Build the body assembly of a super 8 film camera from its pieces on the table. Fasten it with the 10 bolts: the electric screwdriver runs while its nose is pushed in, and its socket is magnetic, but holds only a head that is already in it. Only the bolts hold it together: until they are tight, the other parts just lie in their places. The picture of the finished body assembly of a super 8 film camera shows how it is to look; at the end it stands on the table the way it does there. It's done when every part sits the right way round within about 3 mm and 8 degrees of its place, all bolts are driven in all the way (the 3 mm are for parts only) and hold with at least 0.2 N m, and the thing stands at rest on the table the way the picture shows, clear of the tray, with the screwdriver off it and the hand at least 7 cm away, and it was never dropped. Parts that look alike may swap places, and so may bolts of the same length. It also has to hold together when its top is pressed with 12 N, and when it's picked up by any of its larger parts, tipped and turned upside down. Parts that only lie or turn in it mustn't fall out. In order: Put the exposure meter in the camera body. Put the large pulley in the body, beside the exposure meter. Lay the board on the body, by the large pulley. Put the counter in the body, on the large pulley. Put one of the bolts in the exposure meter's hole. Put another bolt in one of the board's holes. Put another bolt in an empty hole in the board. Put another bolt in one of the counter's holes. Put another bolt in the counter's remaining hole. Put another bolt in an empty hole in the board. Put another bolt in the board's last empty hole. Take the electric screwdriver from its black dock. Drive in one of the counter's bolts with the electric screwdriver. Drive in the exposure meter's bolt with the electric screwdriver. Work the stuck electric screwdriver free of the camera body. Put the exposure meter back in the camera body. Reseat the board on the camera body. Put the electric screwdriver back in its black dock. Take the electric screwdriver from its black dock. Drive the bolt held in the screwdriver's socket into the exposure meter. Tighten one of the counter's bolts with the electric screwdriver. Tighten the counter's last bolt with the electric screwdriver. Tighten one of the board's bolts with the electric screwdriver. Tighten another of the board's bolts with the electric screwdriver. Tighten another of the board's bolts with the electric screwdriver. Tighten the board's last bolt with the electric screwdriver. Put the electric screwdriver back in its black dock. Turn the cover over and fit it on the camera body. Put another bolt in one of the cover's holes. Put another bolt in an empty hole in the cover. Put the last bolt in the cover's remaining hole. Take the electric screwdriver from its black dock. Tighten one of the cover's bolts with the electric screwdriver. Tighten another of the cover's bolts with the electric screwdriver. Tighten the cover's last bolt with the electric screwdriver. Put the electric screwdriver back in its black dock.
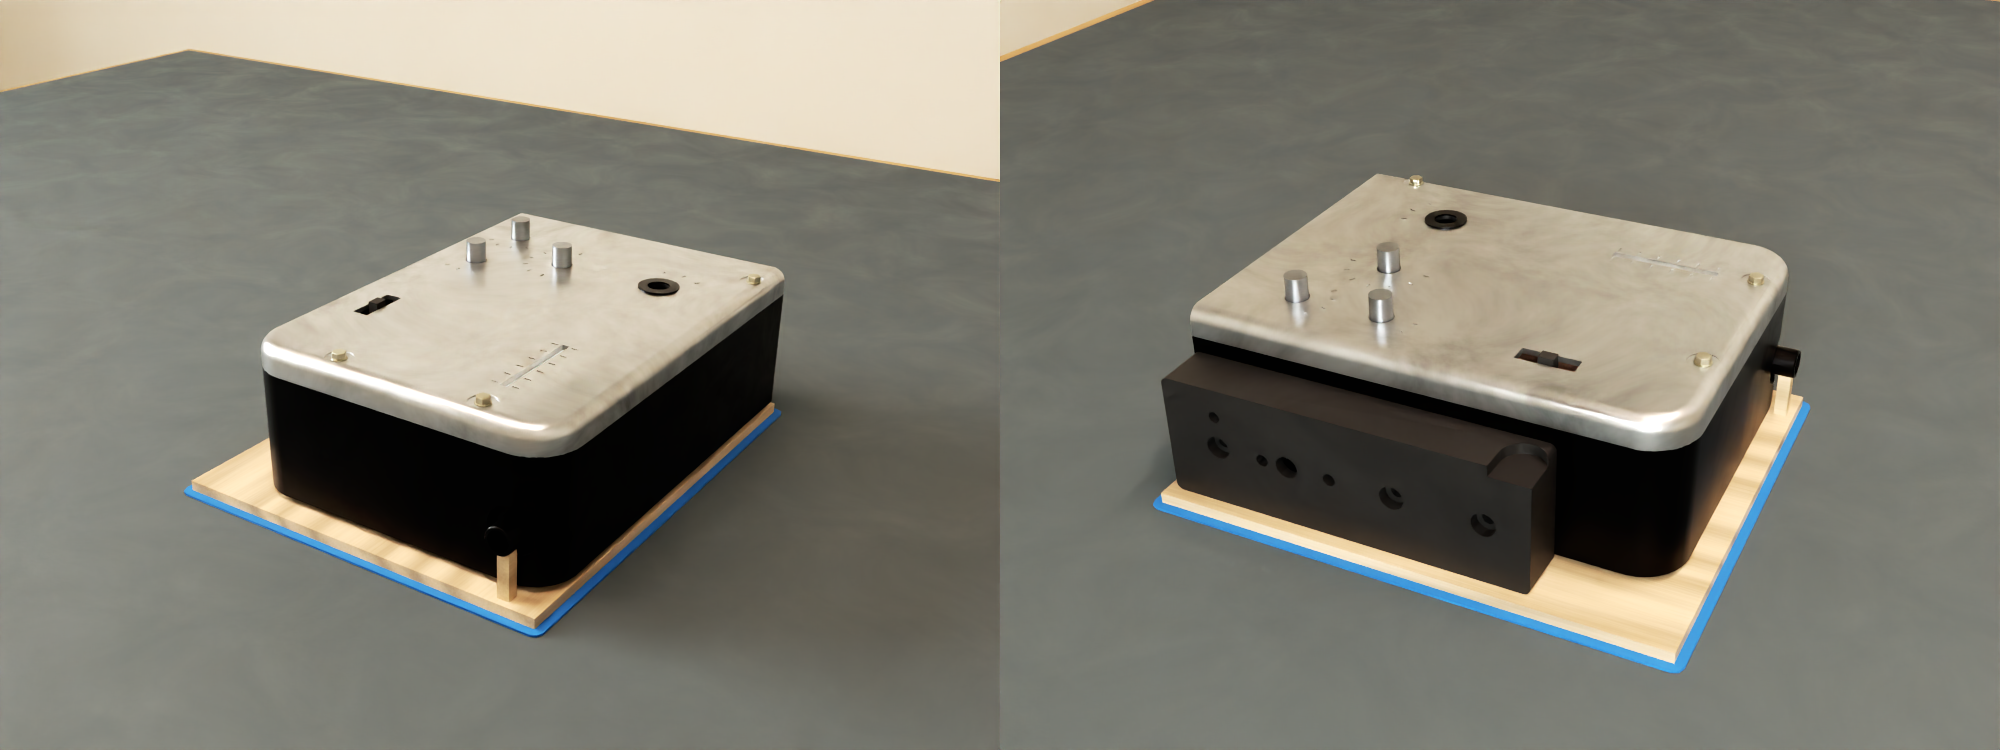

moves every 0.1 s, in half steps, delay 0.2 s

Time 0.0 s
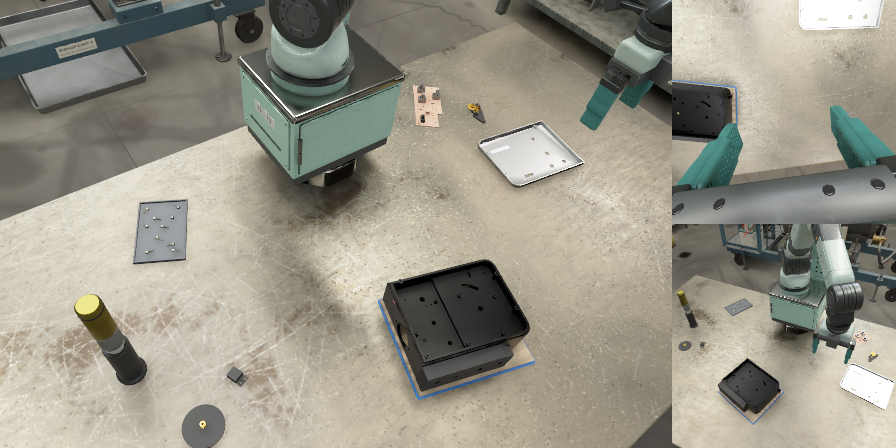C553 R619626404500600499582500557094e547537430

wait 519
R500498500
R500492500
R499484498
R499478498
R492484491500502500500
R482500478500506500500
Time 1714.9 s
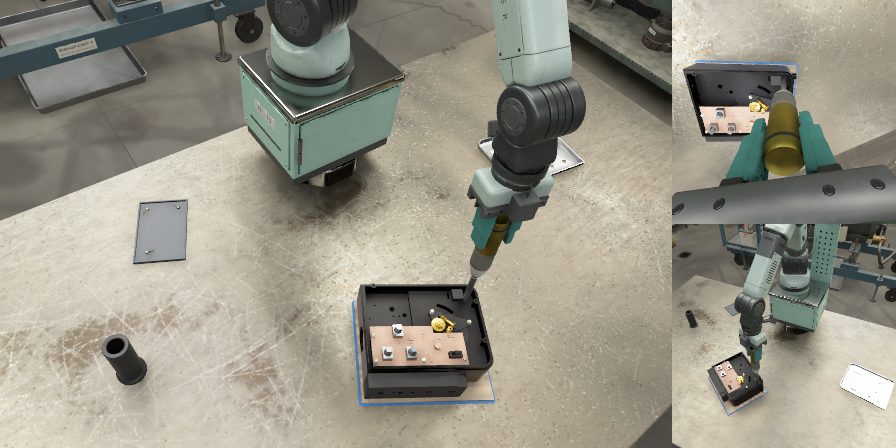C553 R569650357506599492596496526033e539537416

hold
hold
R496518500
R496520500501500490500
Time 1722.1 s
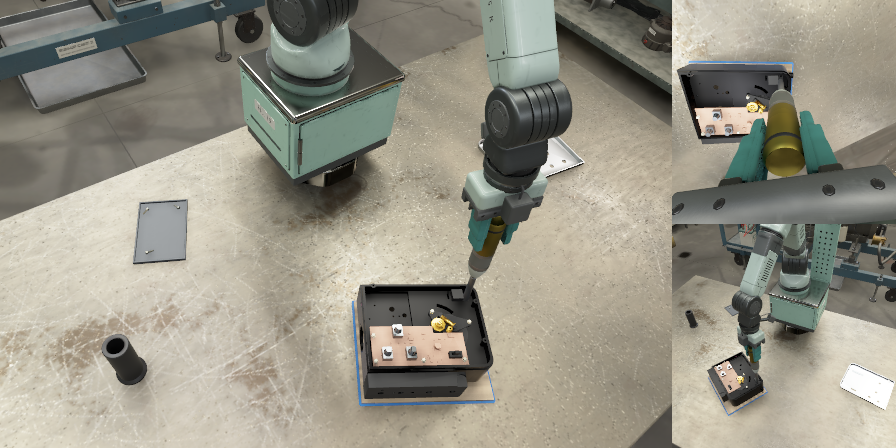C553 R569651357512599492596491526035e536536415

hold
hold
hold
hold
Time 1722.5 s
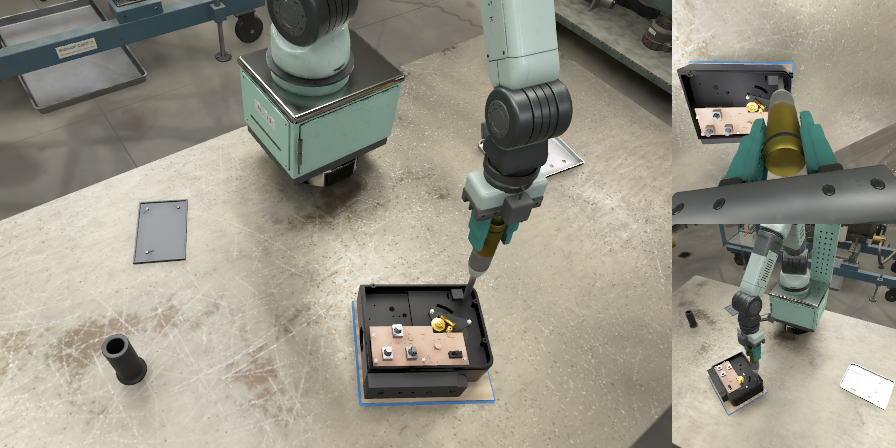C553 R569651357512599493596491526035e536537415

hold
hold
hold
hold
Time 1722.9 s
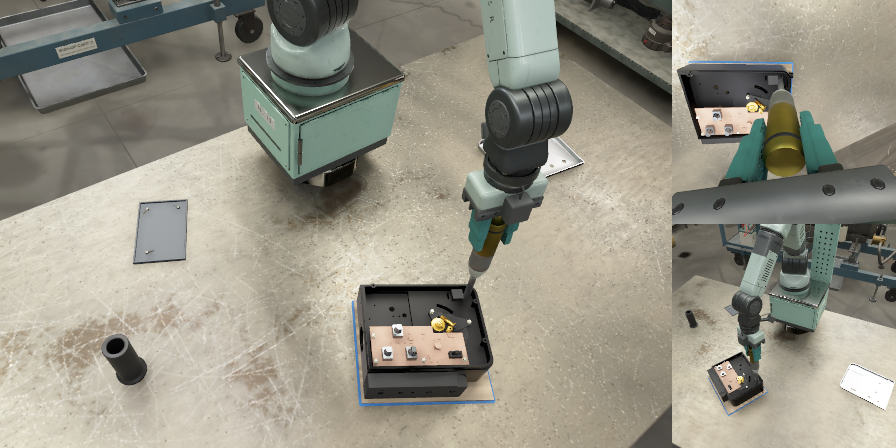C553 R569651357511599493596491526035e536537415

hold
hold
hold
hold
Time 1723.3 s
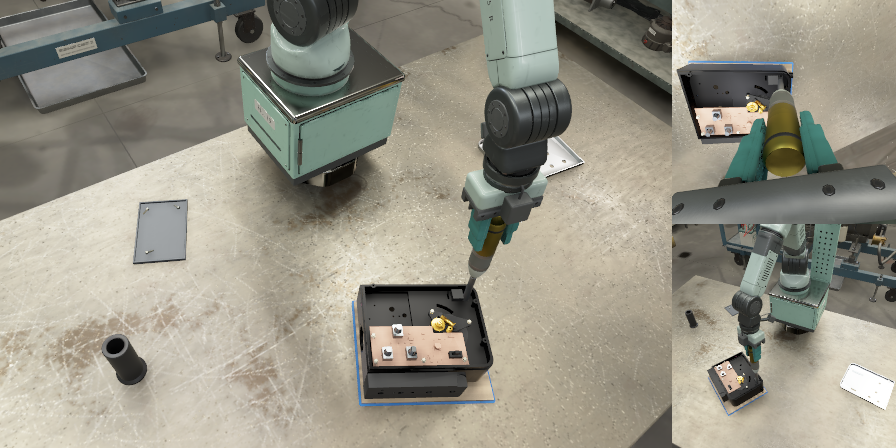C553 R569651357512599492596491526035e536536415

hold
hold
hold
hold
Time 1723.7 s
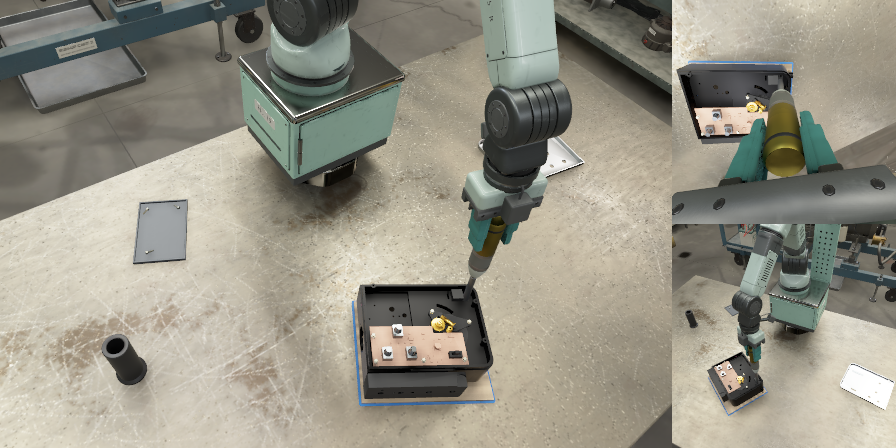C553 R569651357512599492596491526035e536537415

hold
hold
hold
hold
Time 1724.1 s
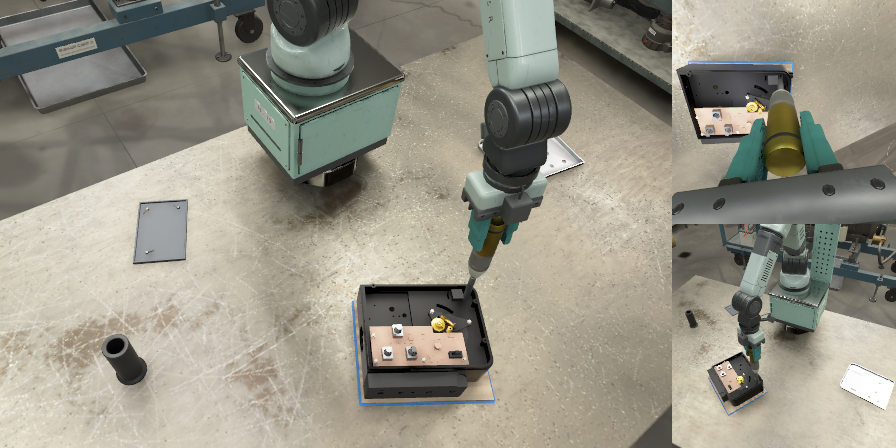C553 R569651357512599492596491526035e536537415

hold
hold
hold
hold
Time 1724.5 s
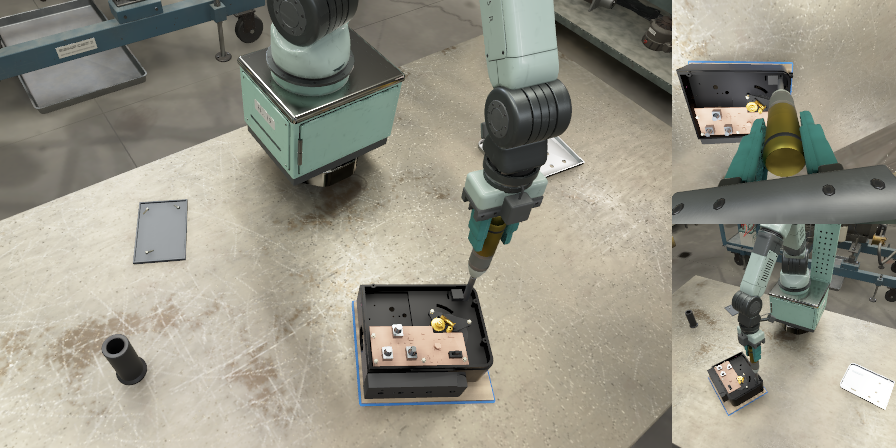C553 R569651357512599492596491526035e536537415

hold
hold
hold
hold
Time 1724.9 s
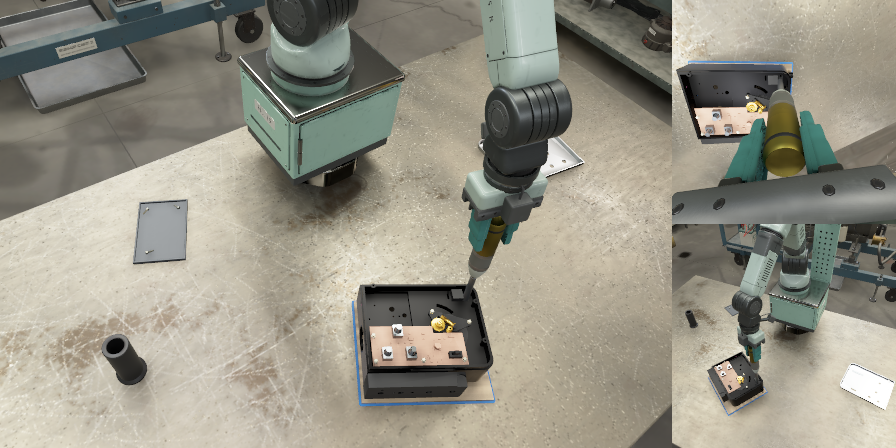C553 R569651357512599492596491526035e536537415

hold
hold
hold
hold
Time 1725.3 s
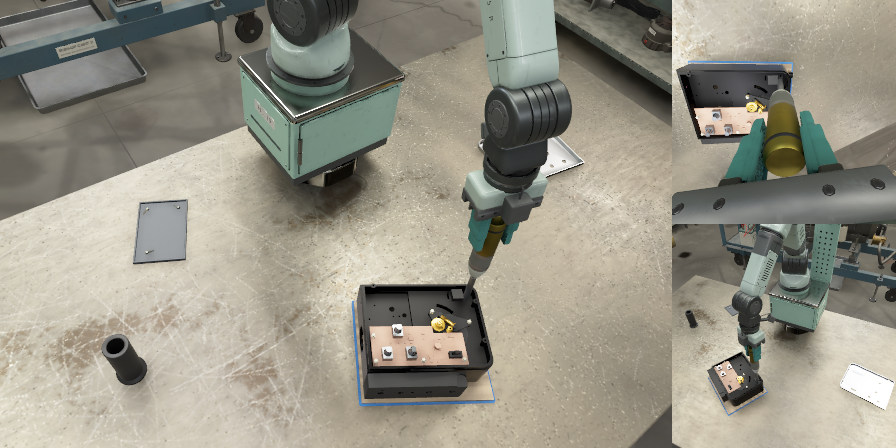C553 R569651357512599492596491526035e536536415

hold
hold
hold
hold
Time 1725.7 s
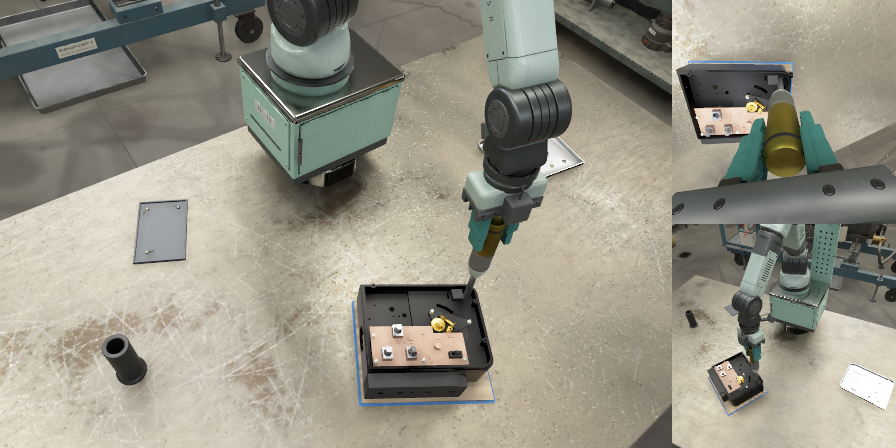C553 R569651357512599492596491526035e536537415

hold
hold
hold
hold
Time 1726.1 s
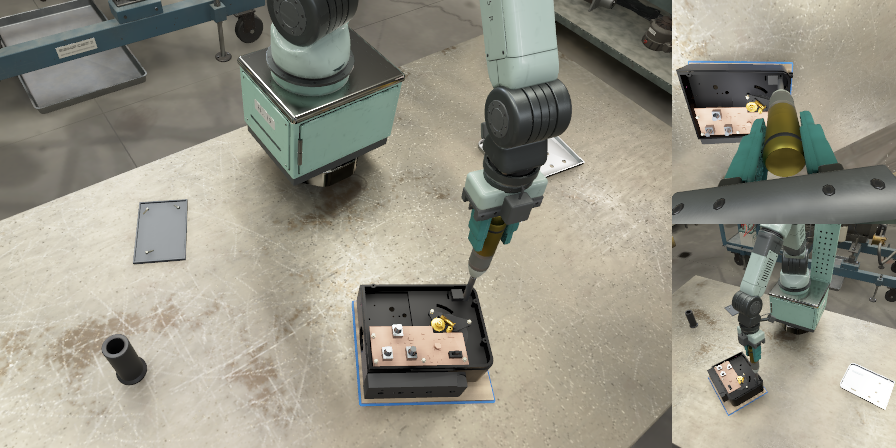C553 R569651357512599492596491526035e536537415

hold
hold
hold
hold
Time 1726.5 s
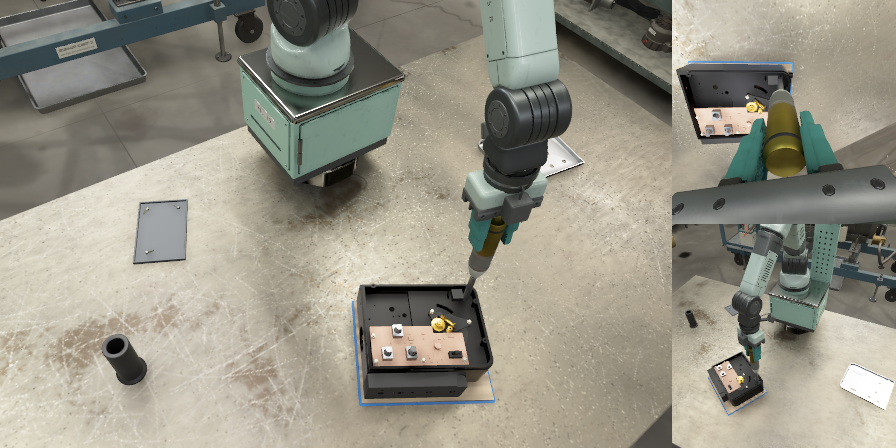C553 R569651357512599492596491526035e536537415

hold
hold
hold
hold
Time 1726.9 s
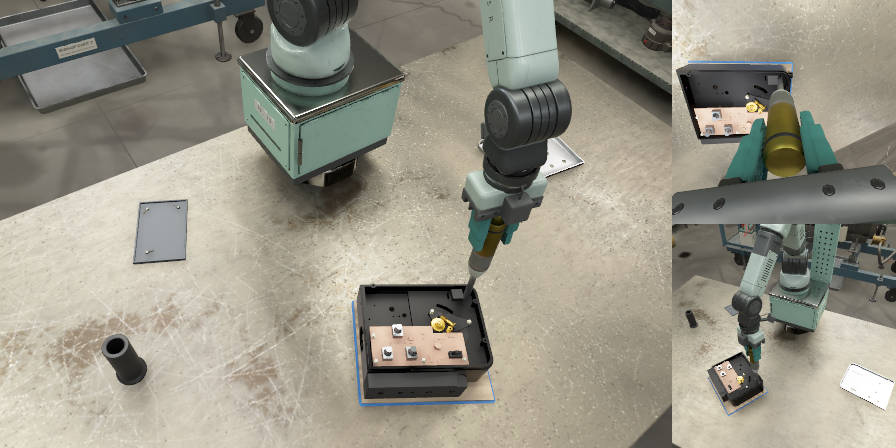C553 R569651357512599492596491526035e536536415

hold
hold
hold
hold
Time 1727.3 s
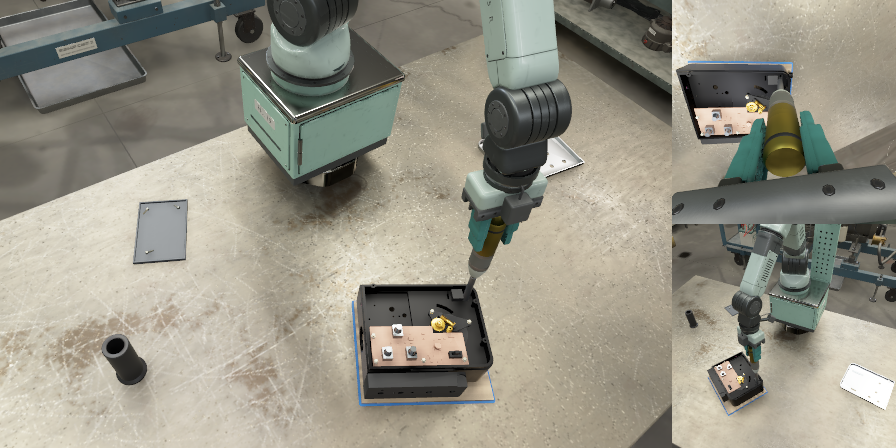C553 R569651357512599492596491526035e536537415

hold
hold
hold
hold
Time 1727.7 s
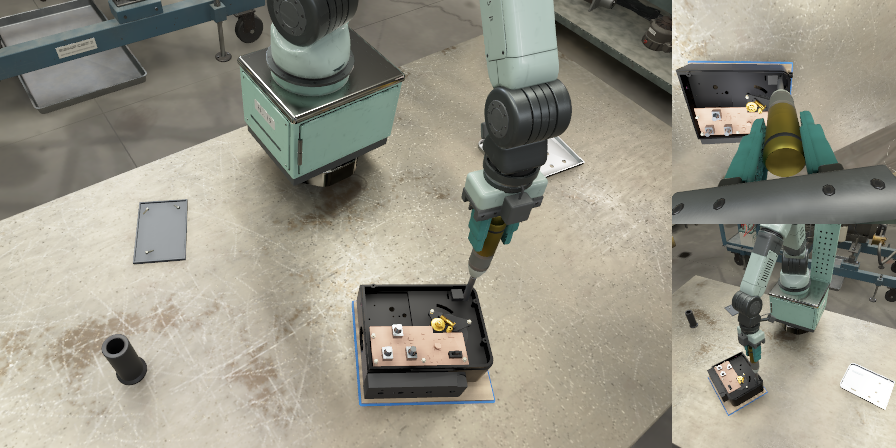C553 R569651357512599492596490526035e536536415

hold
hold
hold
hold
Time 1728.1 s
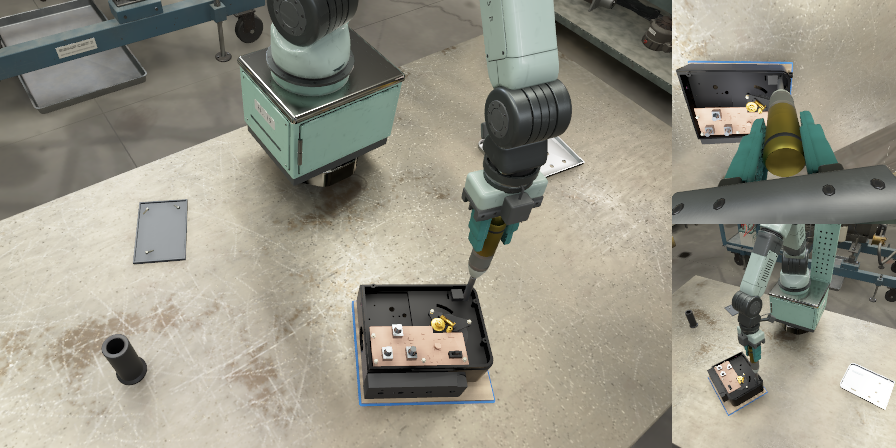C553 R569651357512599492596491526035e536537415

hold
hold
hold
hold
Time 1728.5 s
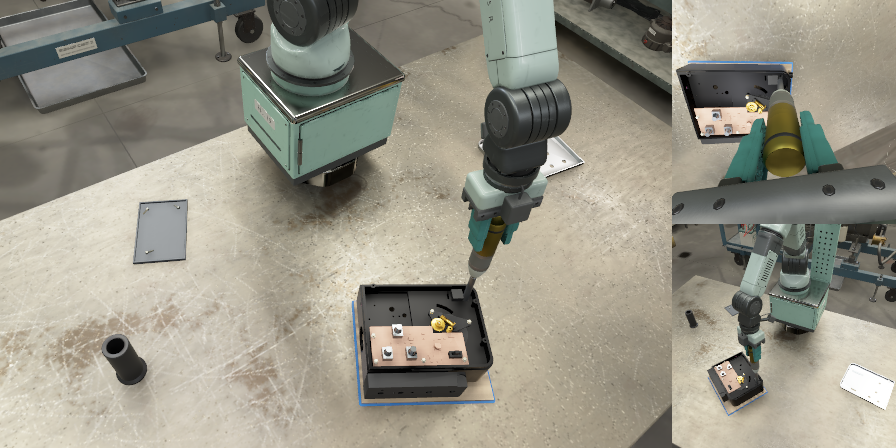C553 R569651357512599492596491526035e536537415

hold
hold
hold
R495520503504500491500
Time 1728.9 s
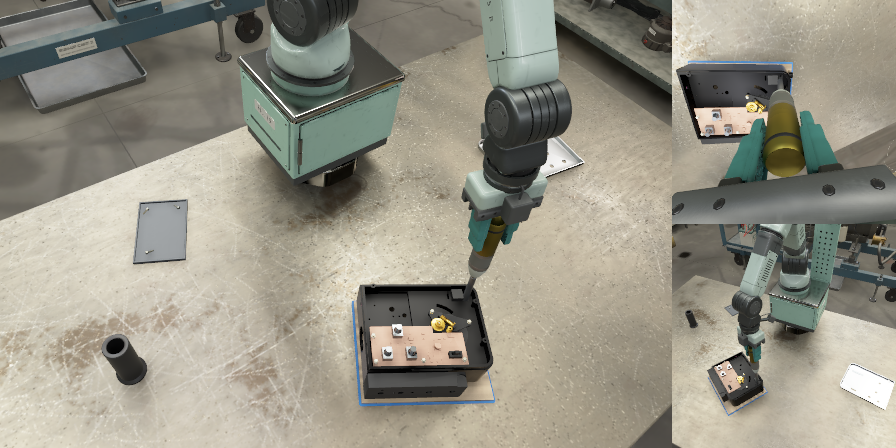C553 R569651357512599492596491526035e536537415

R497518502503500493500
R498518501504500495500
R500518500505500497500
hold
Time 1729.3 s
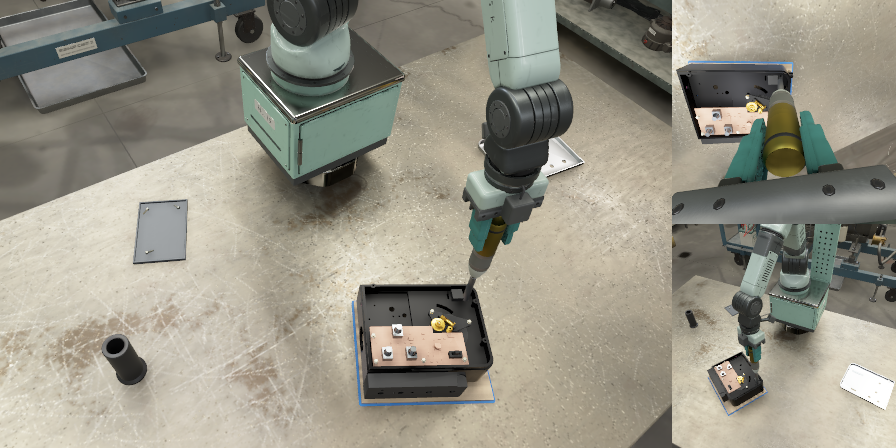C553 R569651357511599492596491526035e537537415

R497516502504500495500
hold
hold
R497516502
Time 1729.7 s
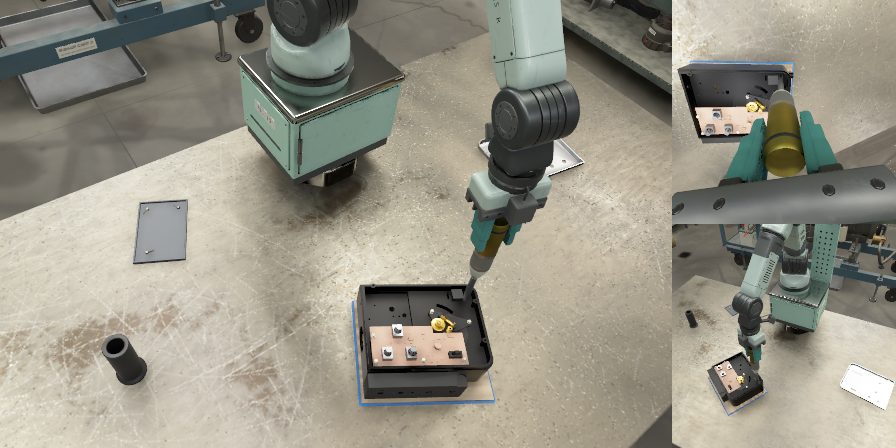C553 R569651356510599493596493526035e538537415

hold
hold
hold
hold
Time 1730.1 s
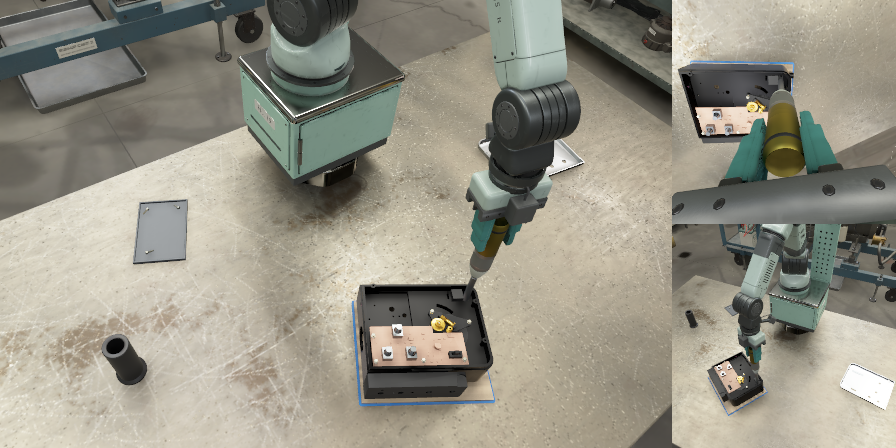C553 R569651356509599493596493526035e538537415

hold
hold
R501518502504500495500
R501518502503500498500
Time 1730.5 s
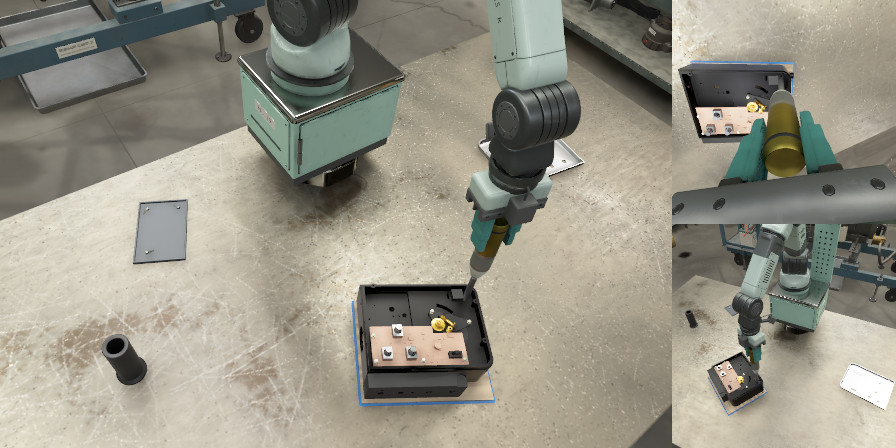C553 R569651356509599493596493526035e538537415

R501518502
R501518502502500496500
R501518502
hold
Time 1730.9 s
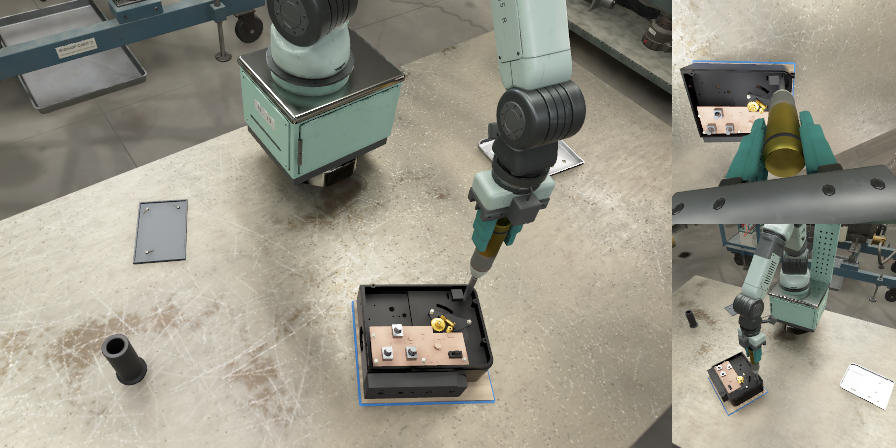C553 R570651356507599493596495526034e539538415

hold
R501518502
hold
hold
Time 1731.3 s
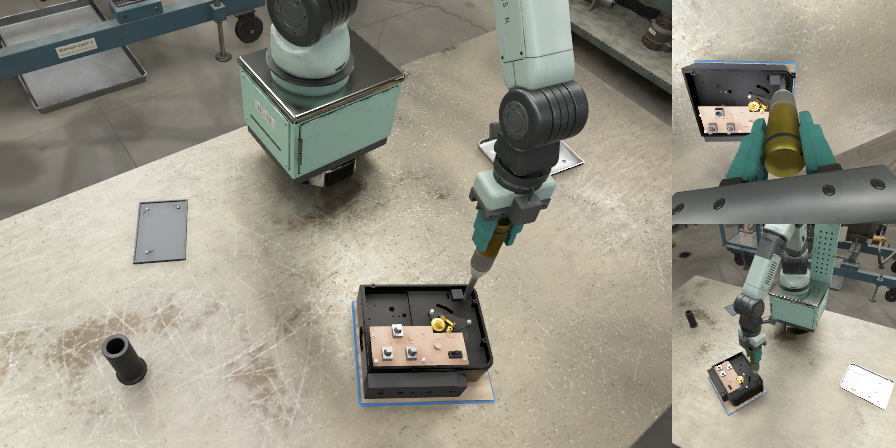C553 R570651356506600493596496526034e540538416

hold
hold
hold
hold
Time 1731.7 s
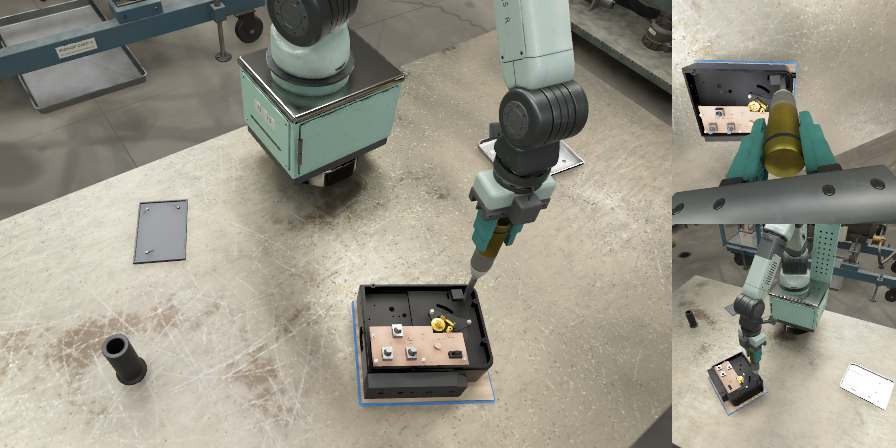C553 R570651356506600492596496526033e540538416

R502518503503500493500
hold
R500518504500500493500
hold
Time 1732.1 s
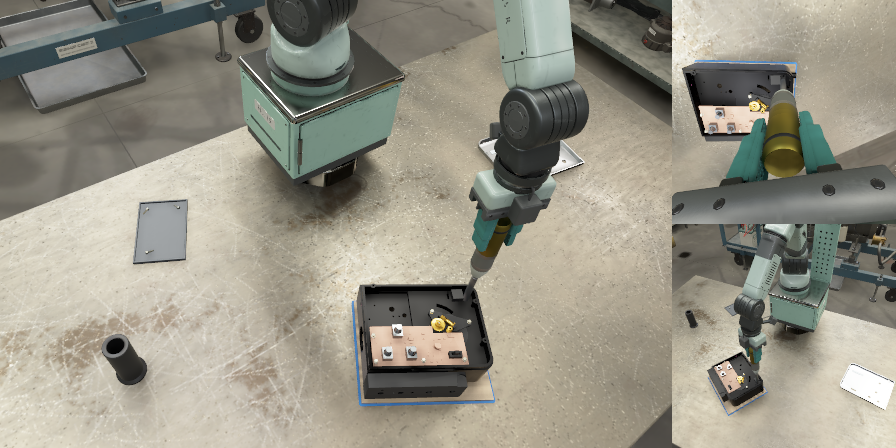C553 R570651356506600492596497526033e540538416

hold
hold
hold
hold
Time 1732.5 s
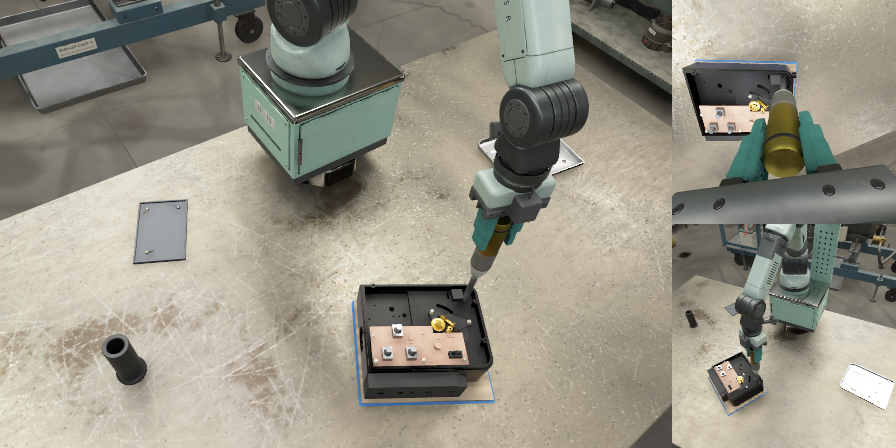C553 R570651357506599492596497526033e540538416

hold
hold
hold
hold
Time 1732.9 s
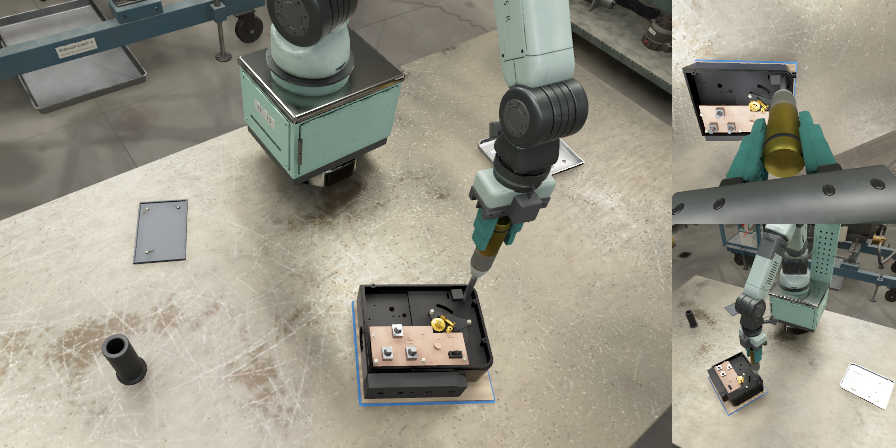C553 R570651357506599491596497526033e540538416

hold
R502518503501500494500
R502518503501500497500
R505518504502500499500
